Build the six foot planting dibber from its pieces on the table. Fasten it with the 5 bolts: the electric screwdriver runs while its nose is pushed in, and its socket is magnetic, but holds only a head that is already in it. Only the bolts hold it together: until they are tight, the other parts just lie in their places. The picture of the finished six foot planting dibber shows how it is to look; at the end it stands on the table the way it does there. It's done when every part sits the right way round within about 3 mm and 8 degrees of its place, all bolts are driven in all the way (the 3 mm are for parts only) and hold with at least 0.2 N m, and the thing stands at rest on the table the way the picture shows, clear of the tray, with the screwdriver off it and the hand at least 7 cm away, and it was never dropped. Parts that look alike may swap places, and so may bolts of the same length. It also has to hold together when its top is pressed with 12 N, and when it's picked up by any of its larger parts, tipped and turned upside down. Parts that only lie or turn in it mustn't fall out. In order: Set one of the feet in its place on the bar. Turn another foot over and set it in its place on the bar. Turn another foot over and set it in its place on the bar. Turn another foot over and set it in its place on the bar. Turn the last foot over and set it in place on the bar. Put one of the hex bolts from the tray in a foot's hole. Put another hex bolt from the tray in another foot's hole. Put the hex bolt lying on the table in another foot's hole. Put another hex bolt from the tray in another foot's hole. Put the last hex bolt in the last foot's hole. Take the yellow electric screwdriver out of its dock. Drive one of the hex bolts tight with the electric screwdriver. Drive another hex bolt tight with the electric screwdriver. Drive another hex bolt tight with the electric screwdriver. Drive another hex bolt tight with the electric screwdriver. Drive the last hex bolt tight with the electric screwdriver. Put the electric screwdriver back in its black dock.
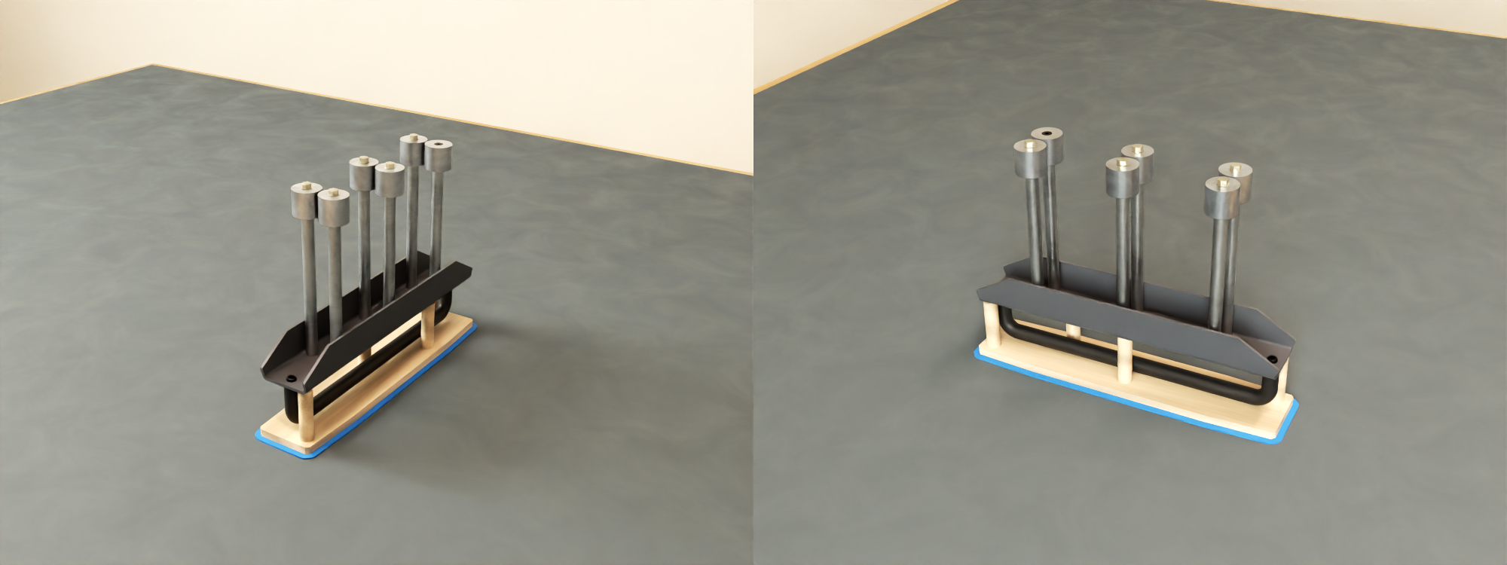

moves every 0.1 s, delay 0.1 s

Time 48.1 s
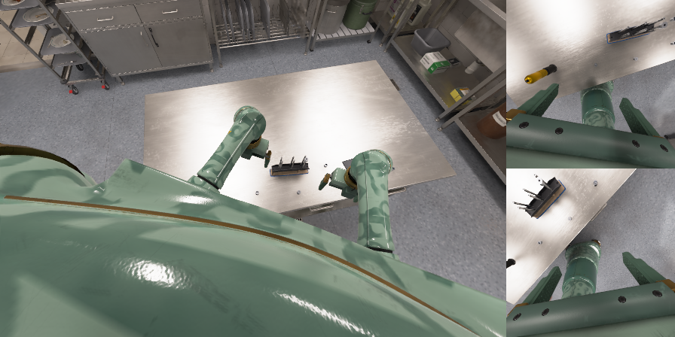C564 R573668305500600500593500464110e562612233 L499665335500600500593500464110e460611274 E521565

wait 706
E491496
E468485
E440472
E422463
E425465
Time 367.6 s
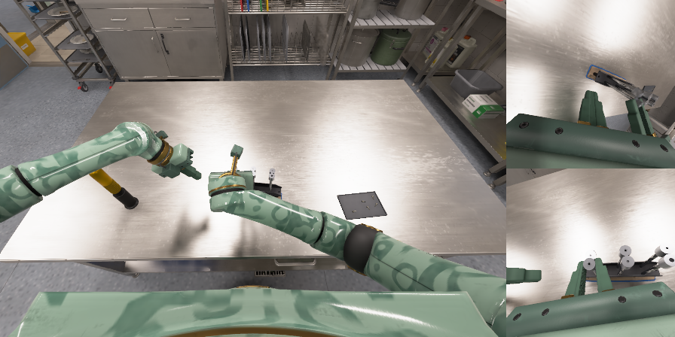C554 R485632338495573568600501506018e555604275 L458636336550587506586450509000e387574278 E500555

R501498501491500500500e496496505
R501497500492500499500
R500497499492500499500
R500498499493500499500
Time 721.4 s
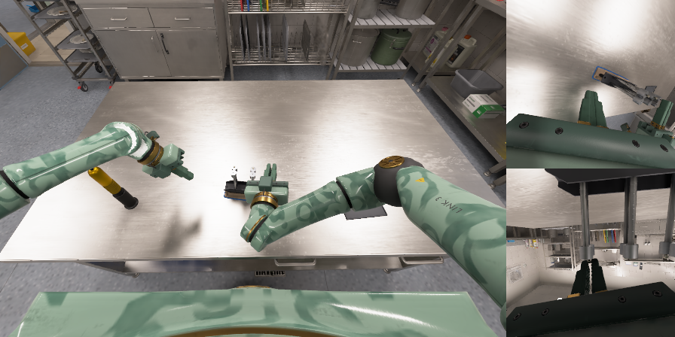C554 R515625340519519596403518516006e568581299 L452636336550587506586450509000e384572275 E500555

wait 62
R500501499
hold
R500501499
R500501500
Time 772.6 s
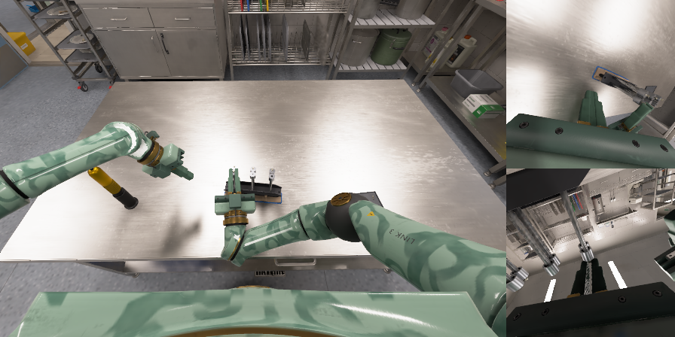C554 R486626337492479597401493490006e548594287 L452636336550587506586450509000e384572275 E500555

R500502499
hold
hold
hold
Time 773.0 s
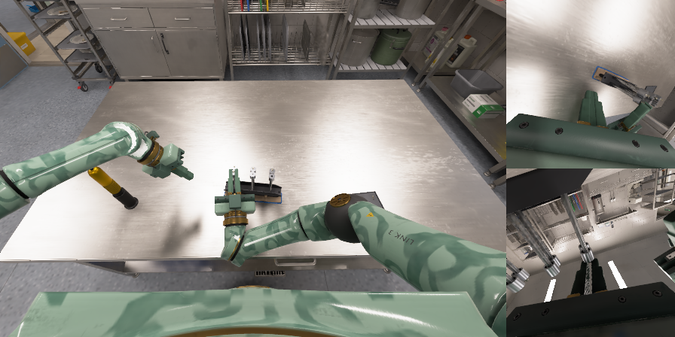C554 R486627337492479597401493490006e547594287 L452636336550587506586450509000e384572275 E500555

R500500499
hold
hold
hold
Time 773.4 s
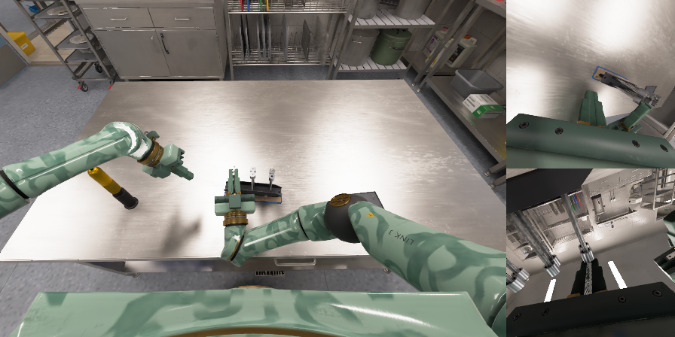C554 R486627337492479597401493490006e547594286 L452636336550587506586450509000e384572275 E500555

hold
hold
hold
hold
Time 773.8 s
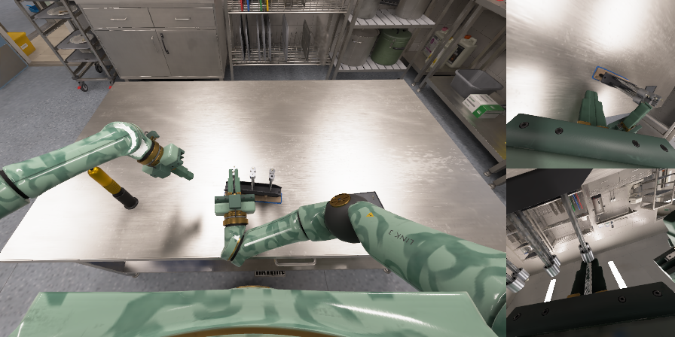C554 R486627337492479597401493490006e547594286 L452636336550587506586450509000e384572275 E500555

hold
hold
hold
hold
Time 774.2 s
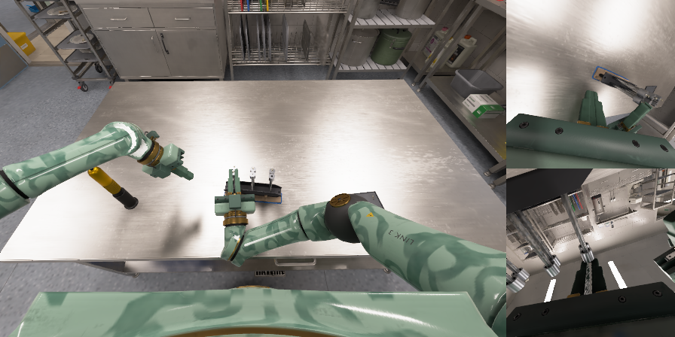C554 R486627337492479597401493490006e547594286 L452636336550587506586450509000e384572275 E500555

hold
hold
hold
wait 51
R500500499500500500514
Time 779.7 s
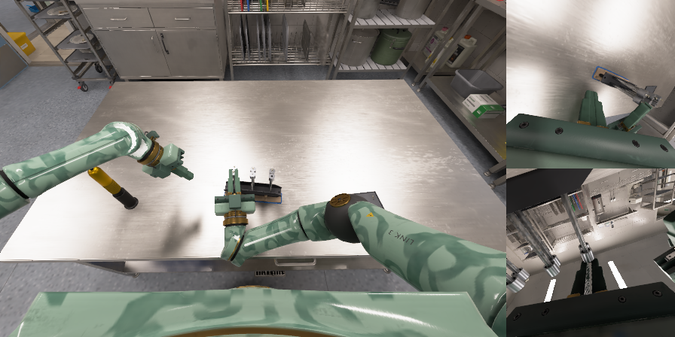C554 R486627337492479597401493490006e547594286 L452636336550587506586450509000e384572275 E500555

R500500499500500500508
hold
hold
hold
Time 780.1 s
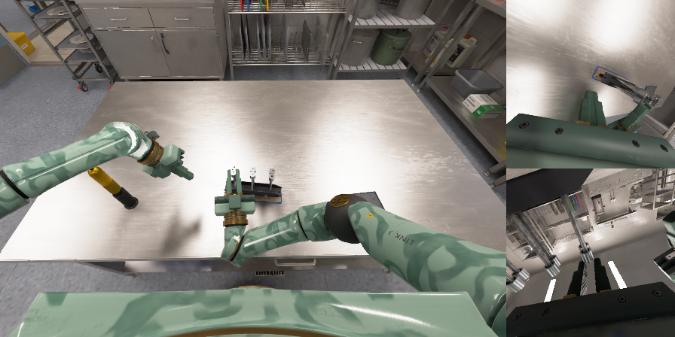C554 R486627337492479597401493490014e547594286 L452636336550587506586450509000e384572275 E500555

R500498499
R500497498
R501494495499500501500
R503491492498500503500
R507488489496499507500e514497505
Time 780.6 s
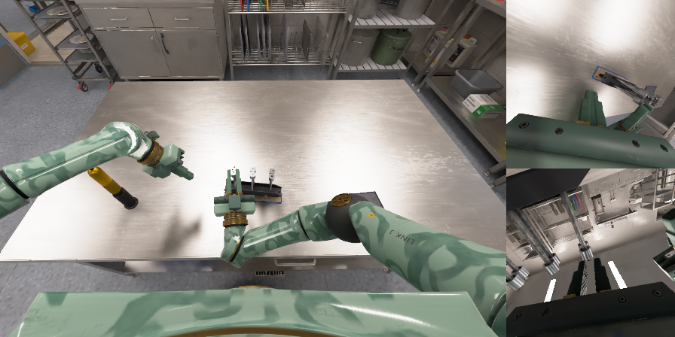C554 R486625336492480598401492490014e549594287 L452636336550587506586450509000e384572275 E500555

R511486487494499510500
R517486488493499513500
R522489490491500516500
R526493493491500517500
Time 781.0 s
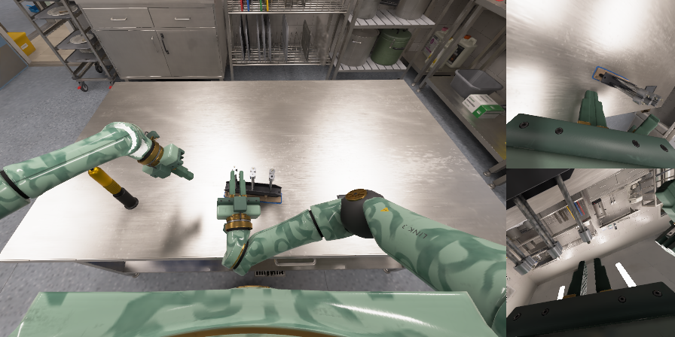C554 R491620331493488599403476491014e560593289 L452636336550587506586450509000e384573275 E500555

R528494494491500517500
R529497497491501517500
R530499499491502518500e532496498
R530500501491502517500
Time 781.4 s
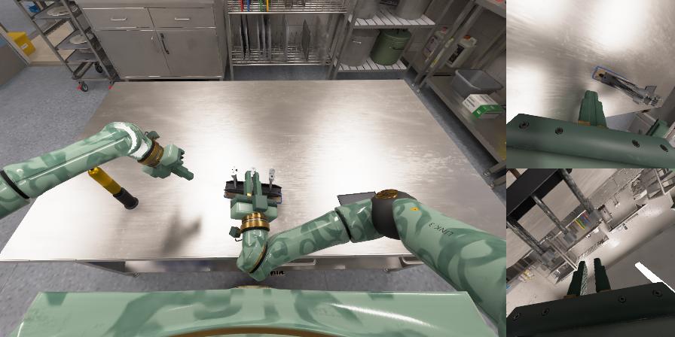C554 R503619329495501600413452496014e574593288 L452636336550587506586450509000e384573275 E500555

R529501502490502517500
R529501502490503517500
R530502501491504517500
R529503500491505517500
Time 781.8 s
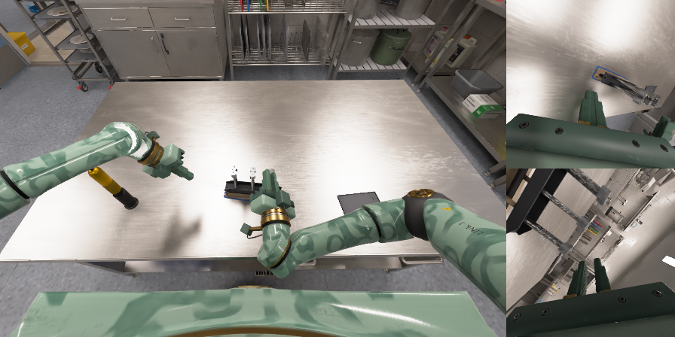C554 R515619330497515599427432508014e587590286 L452636336550587506586450509000e384573275 E500555

R528504500491505517500e528493492
R528505501491505516500
R528506502491506516500
R528506502491507516500
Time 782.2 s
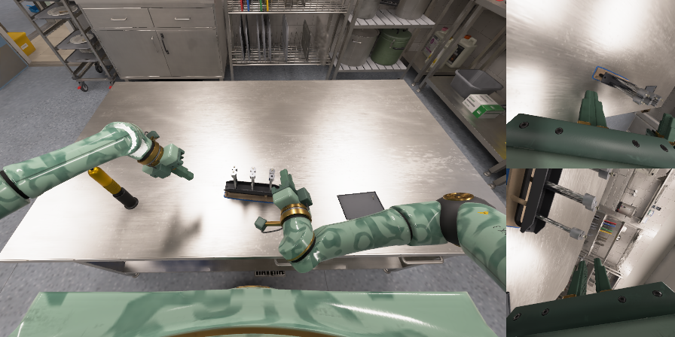C554 R527621330498527596447418522014e599587282 L452636336550587506586450509000e384572275 E500555

R527506501491507516500e524488491
R528506502491507516500
R529506502491508515500
R530507503491509515500
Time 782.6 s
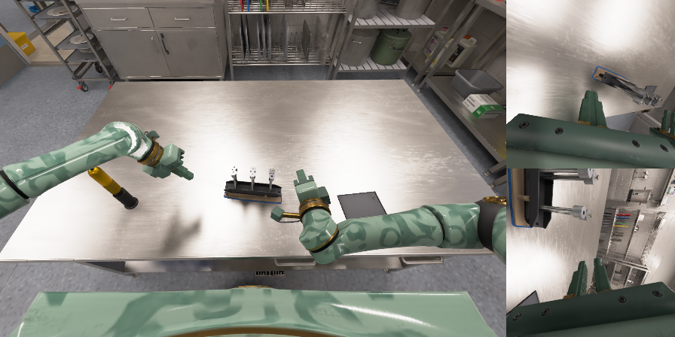C554 R538624331500539592470412538014e609582277 L452636336550587506586450509000e384572275 E500555

R530508504491509515500
R529508503491509515500
R528508501491510515500e520483489
R528508501492511514500
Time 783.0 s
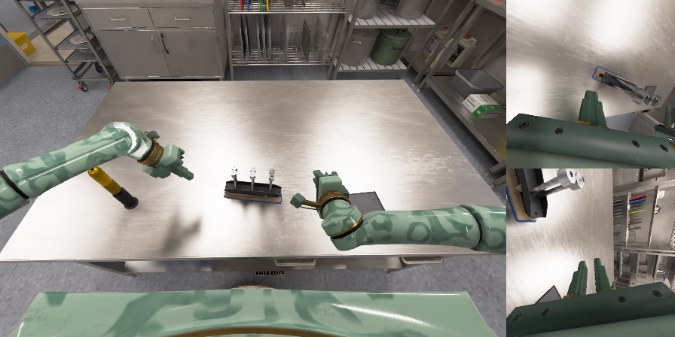C554 R550627332502551586495414551014e618575272 L452636336550587506586450509000e384572275 E500555

R528509502492511514500
R528509502491511514500
R528507501491512513500
R528507501492513513500
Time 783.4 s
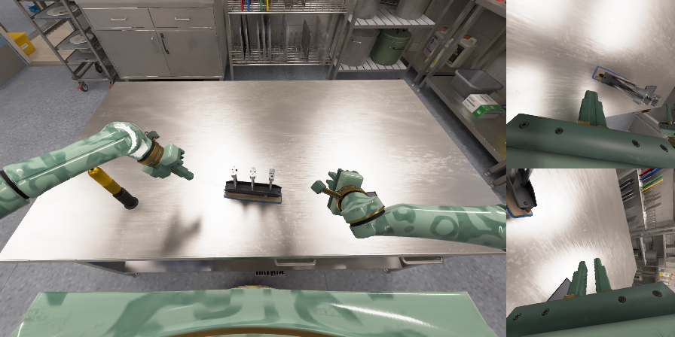C554 R563631333504563577524424561014e624570267 L452636336550587506586450509000e384573275 E500555

R529508502492513513500
R529510503492513512500
R529511503492513512500e508486494
R527511503492514511500
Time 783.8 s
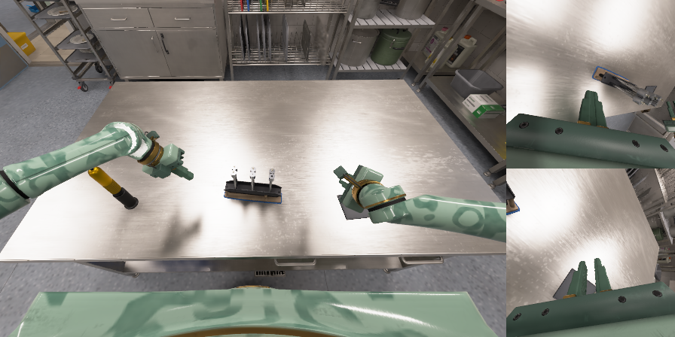C554 R574635334506572570545436562014e629564263 L452636336550587506586450509000e384573275 E500555

R527510503492514511500
R527510502492514510500
R528510502492515510500
R527511502492516510500
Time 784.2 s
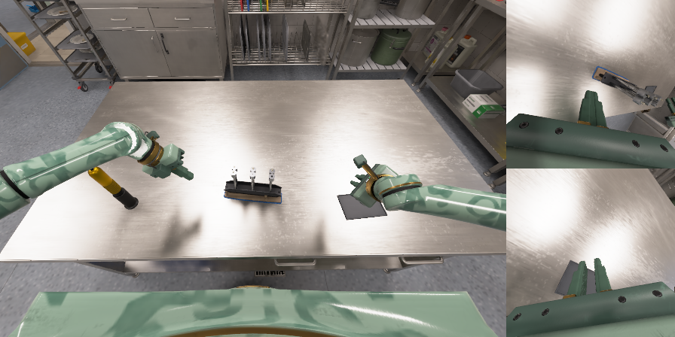C554 R585639335507580560567452557014e631561261 L452636336550587506586450509000e384573275 E500555

R525512502492516509500
R524513502492516509500
R523514502493516508500
R523515502493517507500
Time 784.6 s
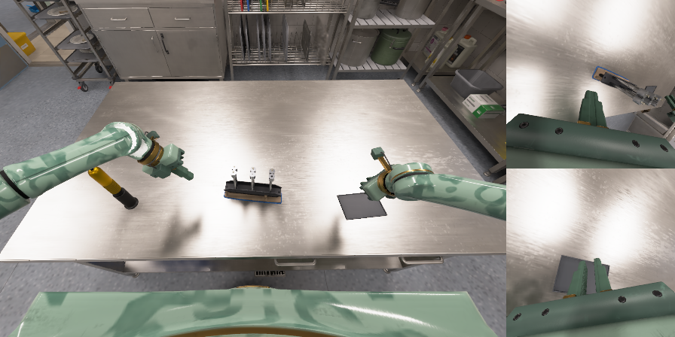C554 R597645337509588547586469541014e631560261 L452636336550587506586450509000e384573275 E500555

R522516502492517507500
R522518501492517507500
R520520500493517506500
R517522499493516505500
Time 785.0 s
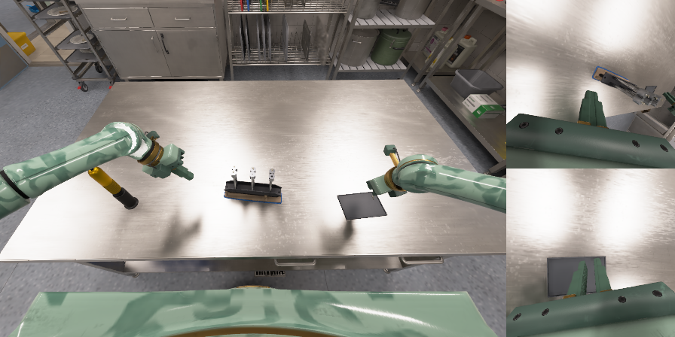C554 R605652337510593536595481524014e629562264 L452636336550587506586450509000e384573275 E500555

R513522500494515504500
R509521500495512503500
R506519500496509502500
R504514499498506501500
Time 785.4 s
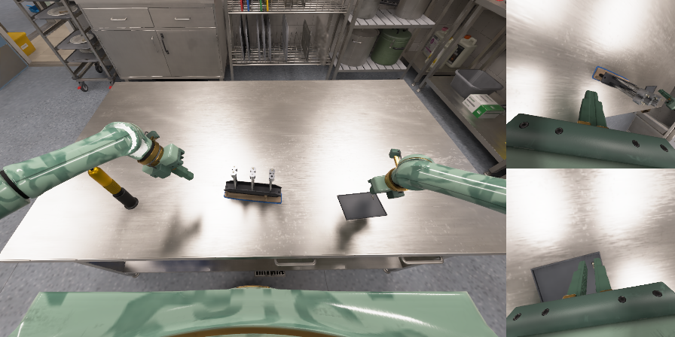C554 R610661337511596526599488506014e625567268 L452636336550587506586450509000e384573275 E500555

R501509500
R500504500500501500500
hold
hold
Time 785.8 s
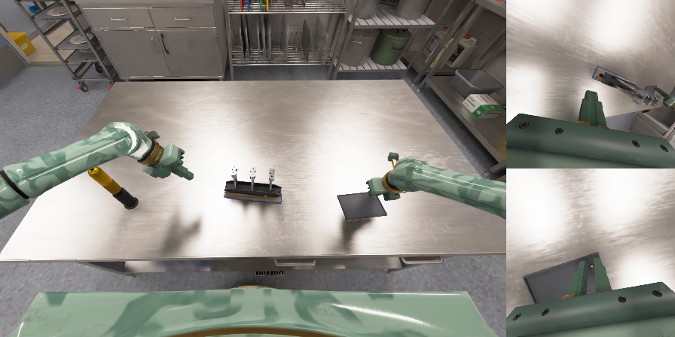C554 R611665338511596524599488502014e624568269 L452636336550587506586450509000e384573275 E500555

R500500500
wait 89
R500502500500499500500
R500505500
R501505500500499500500
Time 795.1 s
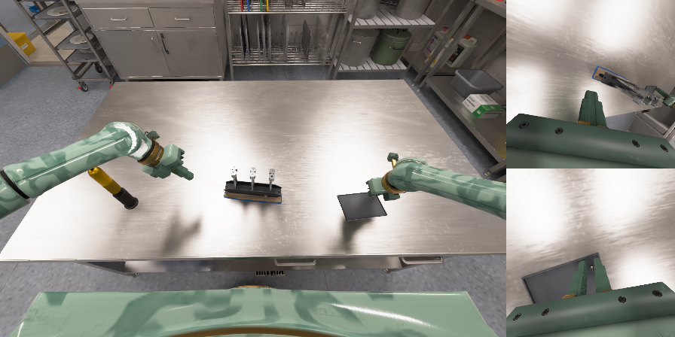C554 R611666338511596524599488503014e624569269 L452636336550587506586450509000e384573275 E500555

R501504500e499499503
R500503500
hold
R499502499
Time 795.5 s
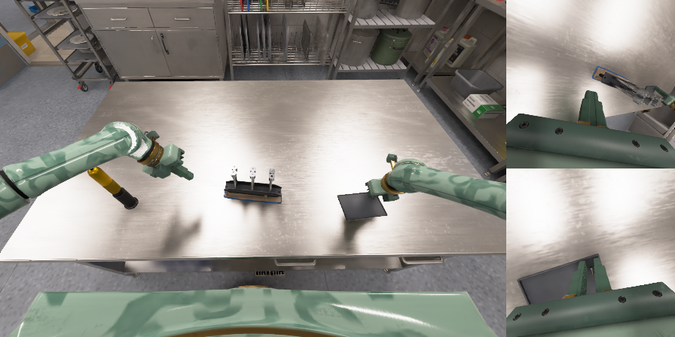C554 R611667338511596525599488503014e623569270 L452636336550587506586450509000e384572275 E500555

R500502499
R500502500
R500502500
R500500500
hold
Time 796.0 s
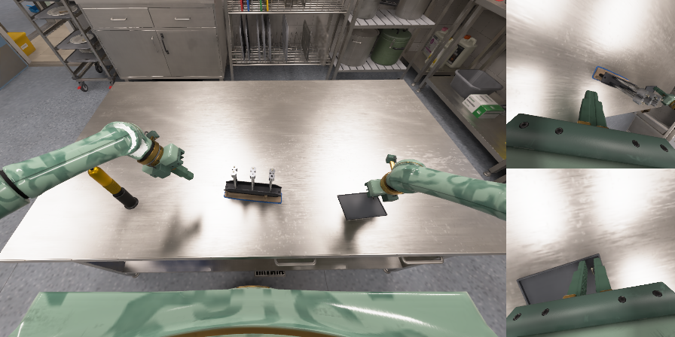C554 R611668338511596525599488503014e623569271 L452636336550587506586450509000e384572275 E500555

hold
hold
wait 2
R500500500500500500486
hold
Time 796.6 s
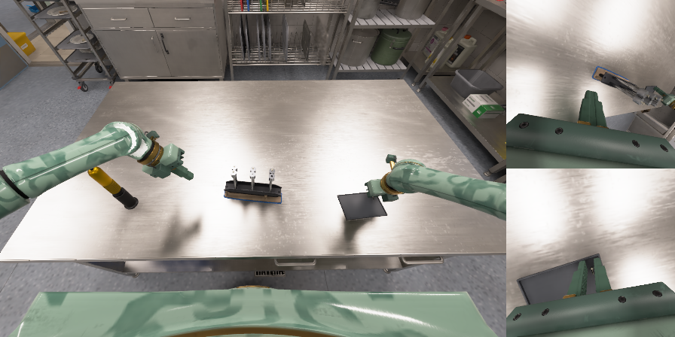C554 R611668338510596524599488503013e623569270 L452636336550587506586450509000e384572275 E500555

hold
hold
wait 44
R500498500
R500495500
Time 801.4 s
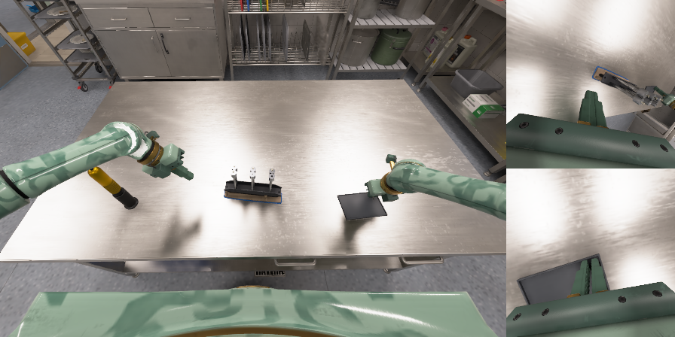C554 R611667338511596524599488503006e623569270 L452636336550587506586450509000e384572275 E500555

R498490500502500500500
R492483500504500501500
R485476500507499501500
R476471502511499502500
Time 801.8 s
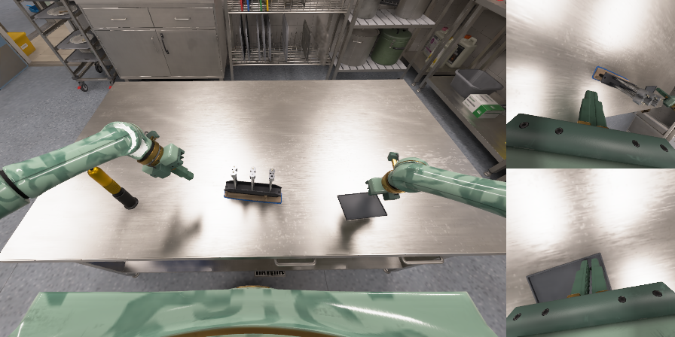C554 R606660338510594532599489503006e626566268 L452636336550587506586450509000e384572275 E500555

R467469502514499503500
R459468502515498503500
R454467501516498503500
R450470501517498503500
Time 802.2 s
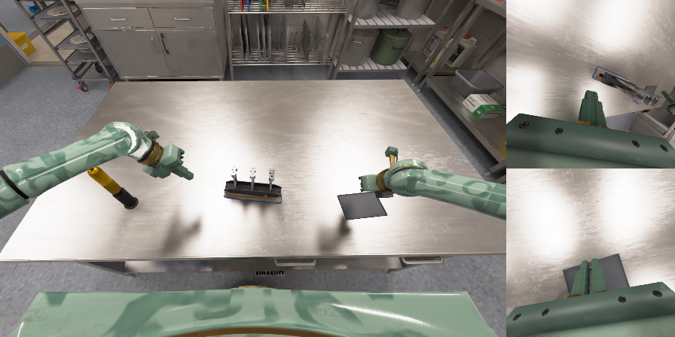C554 R589646339505586551600492503006e629564263 L452636336550587506586450509000e384572275 E500555

R449474500517498503500
R449476499518498503500
R449475498518498504500e491517503
R448476498517498504500
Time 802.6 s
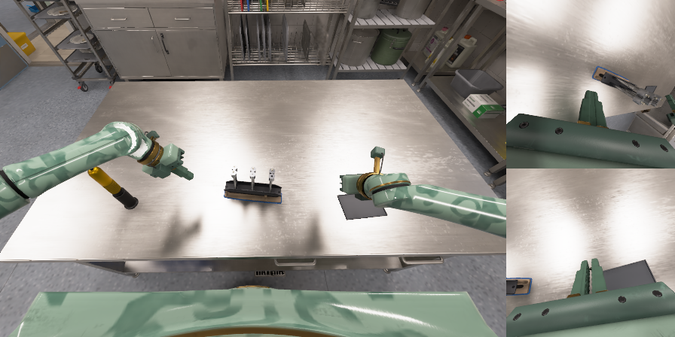C554 R571637338500573569600495504006e627570263 L452636336550587506586450509000e384572275 E500555

R447478498517498503500
R445480498517498503500
R443481499517498503500e470533510
R443482499518498504500
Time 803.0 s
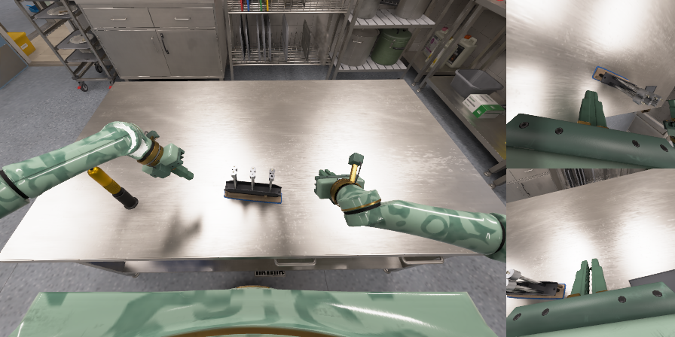C554 R549628338495555584600499506006e617582266 L452636336550587506586450509000e384572275 E500555

R444483499518498504500e464533509
R444484498517498503500
R444485498517498503500e457529508
R444488497517497503500
